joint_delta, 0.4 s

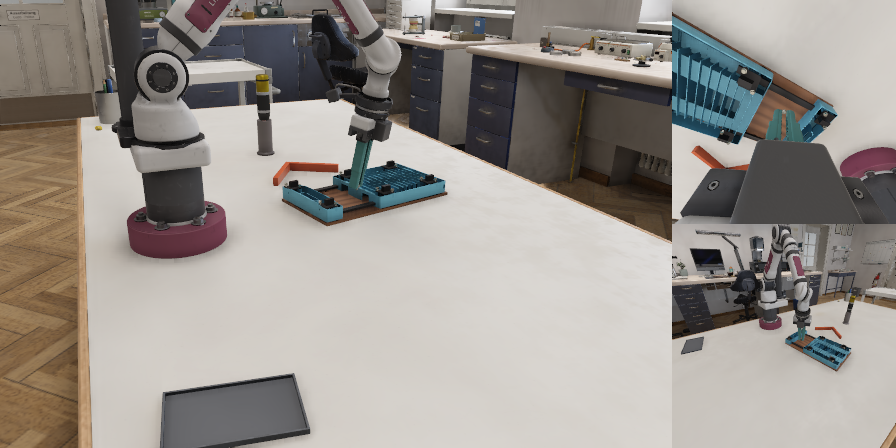R joints 5 36 109 -2 51 25, 350 4 825, -14 15 -98, -79 -61 2, 6. Camera -107 -1009 1186, 35 86 -38, 93 -38 0

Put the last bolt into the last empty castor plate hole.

R345539402438470846499
